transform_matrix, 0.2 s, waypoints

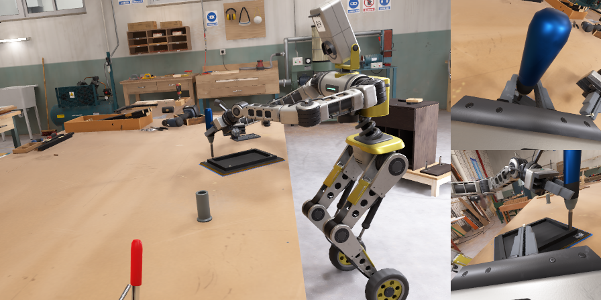R 516 -166 103, 9 100 0, 100 -9 0, 2. L 656 -82 143, 54 -66 -52, -78 -63 0, 34. Base. Camera 937 1622 521, -19 -95 -26, -97 22 -8
right matrix: -0.004 0.996 0.089 0.516 0.004 -0.089 0.996 -0.166 1.000 0.004 -0.004 0.103; gripper: 0.002
left matrix: 0.326 -0.778 0.537 0.656 -0.408 -0.629 -0.662 -0.082 0.853 -0.003 -0.522 0.143; gripper: 0.034
base: 0.000 0.000 0.000

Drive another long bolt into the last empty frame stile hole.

right matrix: -0.003 0.996 0.089 0.517 0.004 -0.089 0.996 -0.167 1.000 0.003 -0.004 0.102; gripper: 0.005
left matrix: 0.332 -0.778 0.533 0.656 -0.416 -0.628 -0.658 -0.081 0.847 -0.004 -0.532 0.137; gripper: 0.024
